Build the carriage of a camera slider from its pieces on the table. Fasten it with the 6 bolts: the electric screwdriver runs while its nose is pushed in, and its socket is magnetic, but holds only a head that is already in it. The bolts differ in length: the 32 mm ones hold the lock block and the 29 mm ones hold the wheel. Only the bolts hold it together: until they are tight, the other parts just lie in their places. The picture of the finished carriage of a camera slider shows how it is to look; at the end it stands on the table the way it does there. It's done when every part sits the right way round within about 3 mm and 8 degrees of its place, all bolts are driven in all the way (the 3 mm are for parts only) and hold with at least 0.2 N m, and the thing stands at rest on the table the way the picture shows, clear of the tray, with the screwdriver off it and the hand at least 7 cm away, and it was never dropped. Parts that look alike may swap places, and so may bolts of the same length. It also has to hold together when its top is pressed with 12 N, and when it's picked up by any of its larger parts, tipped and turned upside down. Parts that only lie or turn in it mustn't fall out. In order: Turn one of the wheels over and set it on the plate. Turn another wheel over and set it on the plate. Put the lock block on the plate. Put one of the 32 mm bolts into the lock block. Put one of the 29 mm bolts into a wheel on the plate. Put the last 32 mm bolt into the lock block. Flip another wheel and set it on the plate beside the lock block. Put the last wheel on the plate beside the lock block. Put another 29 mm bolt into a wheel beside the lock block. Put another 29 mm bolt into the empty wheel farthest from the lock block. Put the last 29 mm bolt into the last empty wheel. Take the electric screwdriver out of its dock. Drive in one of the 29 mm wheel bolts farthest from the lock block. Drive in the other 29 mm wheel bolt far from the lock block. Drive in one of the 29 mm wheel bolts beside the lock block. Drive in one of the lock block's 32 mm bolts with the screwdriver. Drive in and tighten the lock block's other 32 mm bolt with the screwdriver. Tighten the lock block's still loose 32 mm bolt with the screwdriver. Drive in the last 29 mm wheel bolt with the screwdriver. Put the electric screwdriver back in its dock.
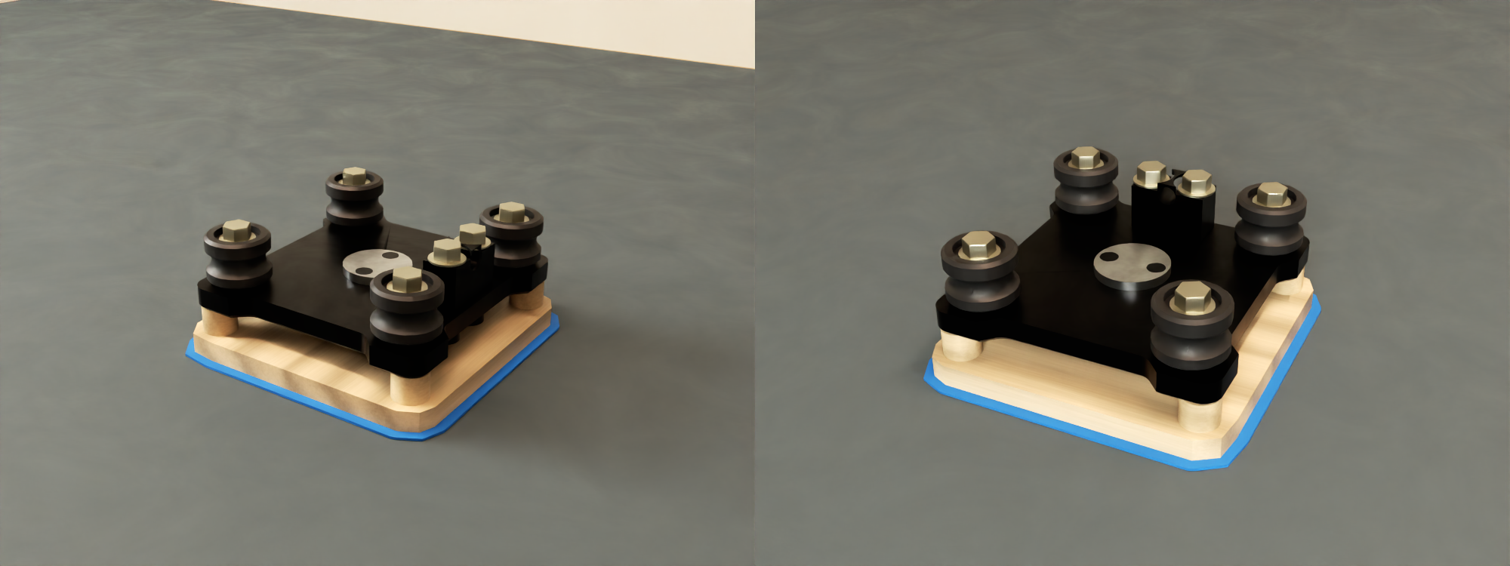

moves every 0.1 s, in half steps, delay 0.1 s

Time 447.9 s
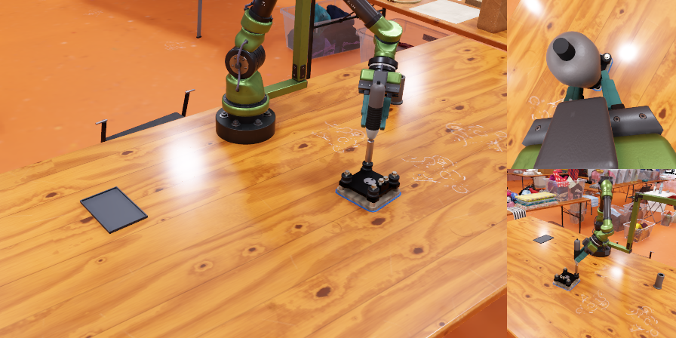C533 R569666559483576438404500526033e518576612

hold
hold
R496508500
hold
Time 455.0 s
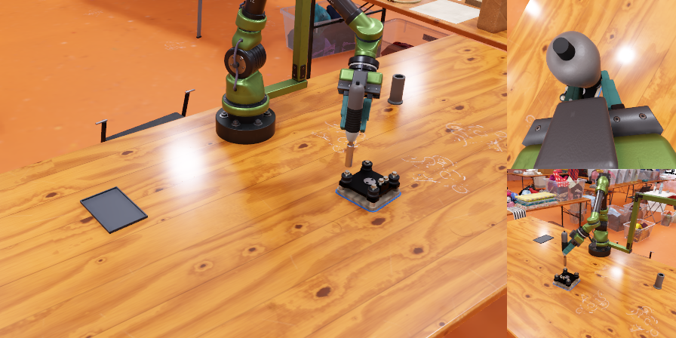C533 R554661545483577438404500527033e508573612

R500512500
R500506500
R500504500
R500504500
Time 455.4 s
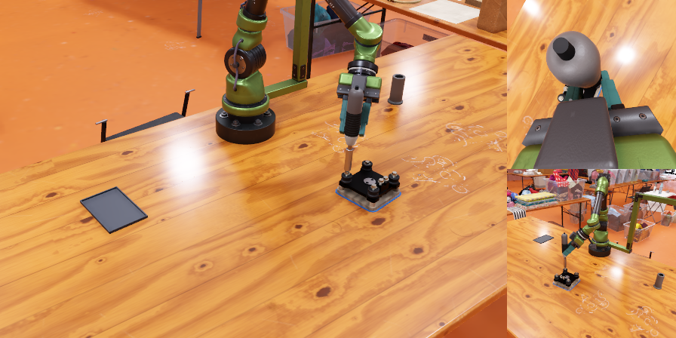C533 R554663546483577438404500527033e509573612

R500502500
R501502502
hold
R500500500
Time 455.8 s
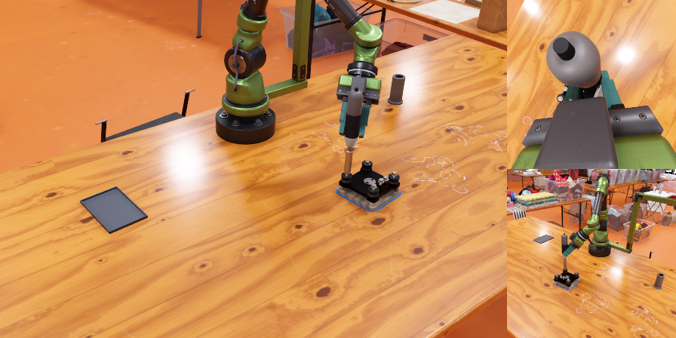C533 R554664546483576438404500527033e510574612

R500500500
hold
hold
hold
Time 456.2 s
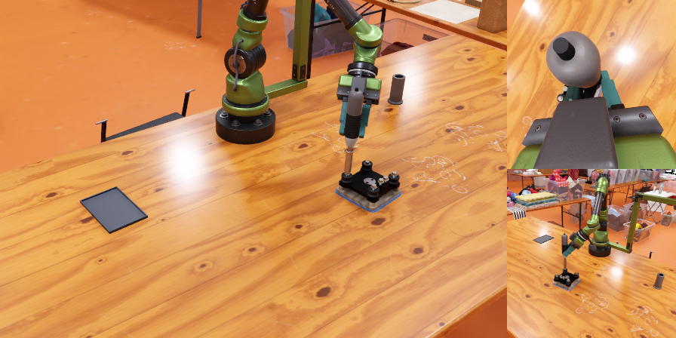C533 R554664546483576438404500527033e510574612

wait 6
R500502500
R500504500
R498506501
R498508501
R498508501
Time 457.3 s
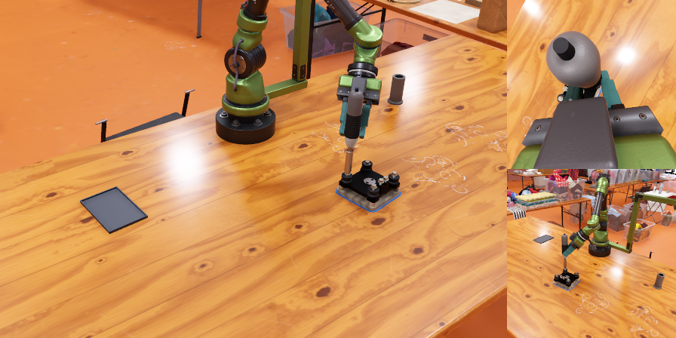C533 R554664546483576438404500526033e510574611

R498510501
R498510501
hold
hold
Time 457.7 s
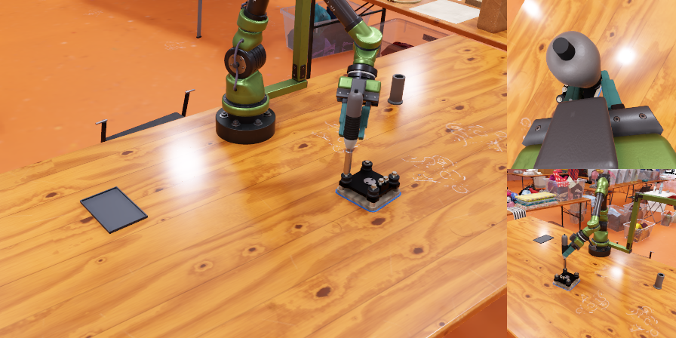C533 R554665546483576437404500527033e510574611

R500508500
R498508501
hold
hold
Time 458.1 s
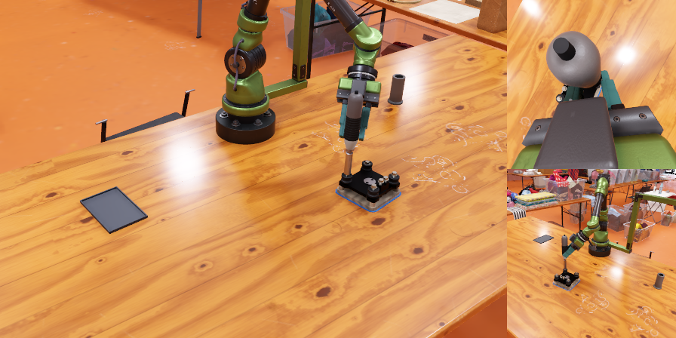C533 R554666546483576438404500527033e511574611

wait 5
R500504500
R500506500
hold
R500506500
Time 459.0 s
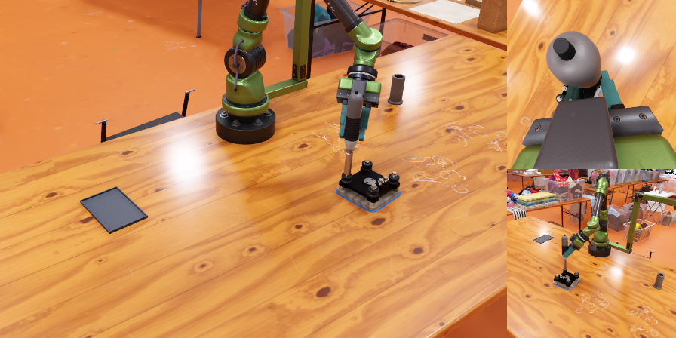C533 R554666546483576438404500527033e511574611

hold
R498506501
R498506501
hold
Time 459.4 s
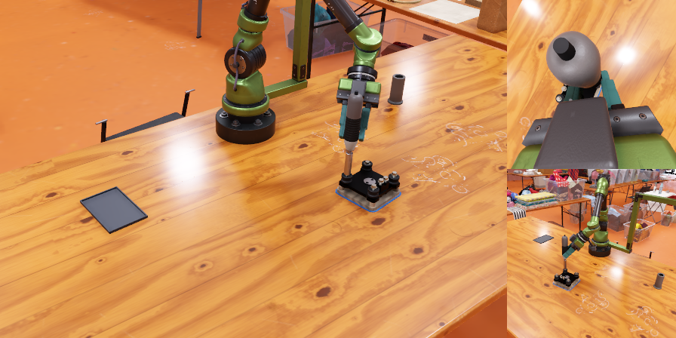C533 R554666546483576438404500526033e511574611

R500506500
hold
R500506500
hold
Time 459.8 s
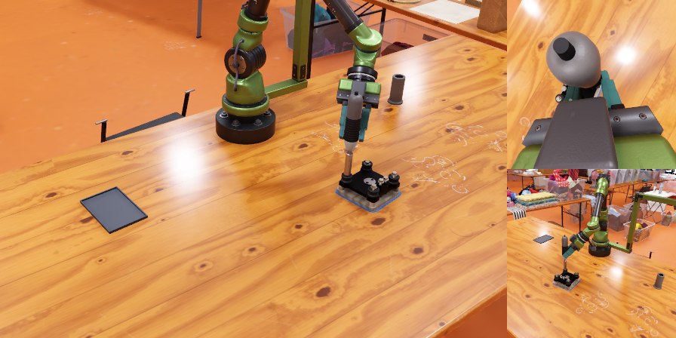C533 R554666546483576438404500527033e511574611

R498506501
hold
R499506498
R499506498
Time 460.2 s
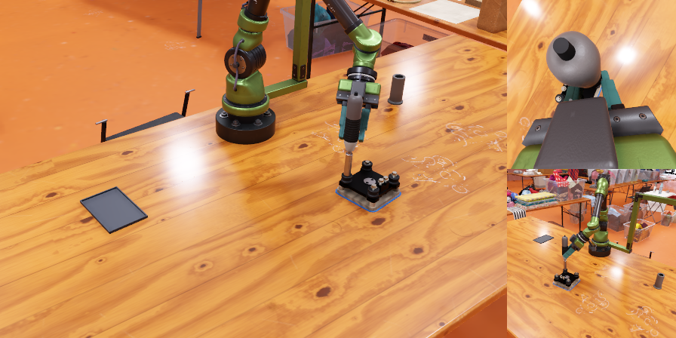C533 R554667546483576438404500526033e511574611

R500506500
R498506501
hold
R500506500
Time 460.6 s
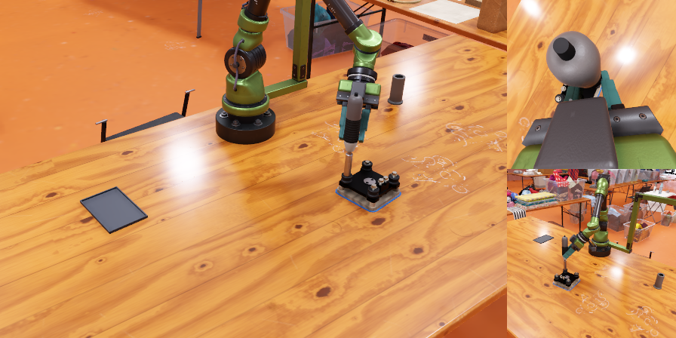C533 R554667546483576438404500527033e511574611

R500506500
hold
R498506501
R500508500
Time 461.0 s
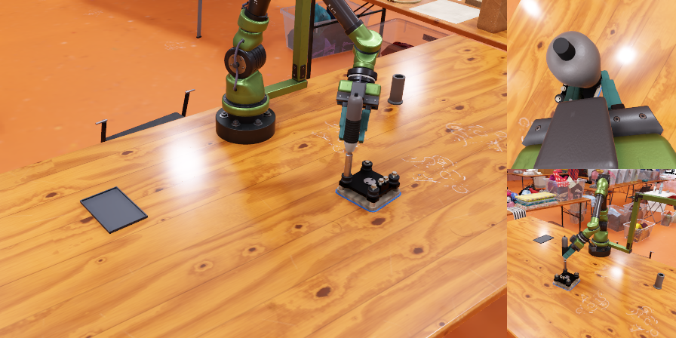C533 R554667546483576438404500527033e512574611

hold
hold
R497506499
hold
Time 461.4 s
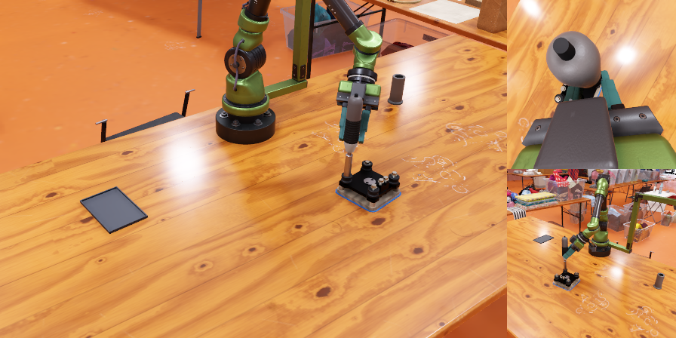C533 R554668546483576437403500525033e512574611

hold
R500506500
hold
hold
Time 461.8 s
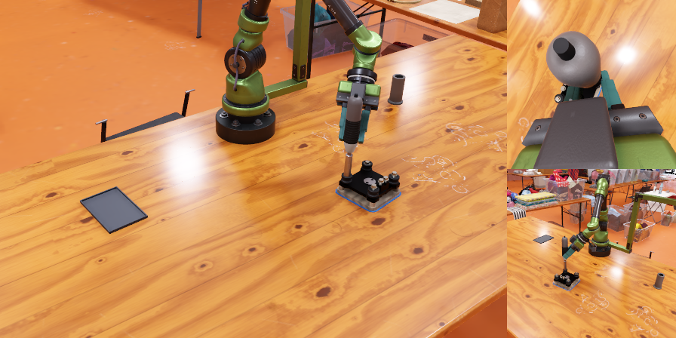C533 R554668546483576438404500527033e512574610

hold
hold
hold
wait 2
R497502499
